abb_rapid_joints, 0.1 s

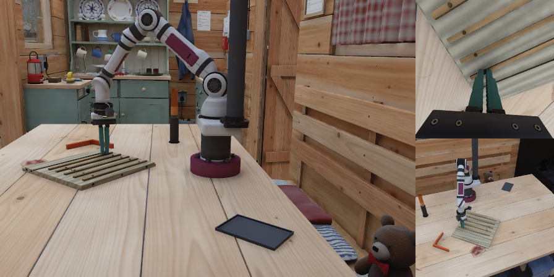R joints 22 43 101 -10 41 39, 385 -155 794, 0 0 -100, 95 31 0, 5. Camera 188 1221 1149, -13 -97 -22, -99 12 2
MoveAbsJ [21.9,43.3,101.2,-10.5,40.9,39.4], vmax, fine, tool0;
g_MoveTo 4.7;

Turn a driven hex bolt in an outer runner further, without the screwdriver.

MoveAbsJ [21.9,44.6,101.1,-10.1,39.5,38.7], vmax, fine, tool0;
g_MoveTo 0.0;
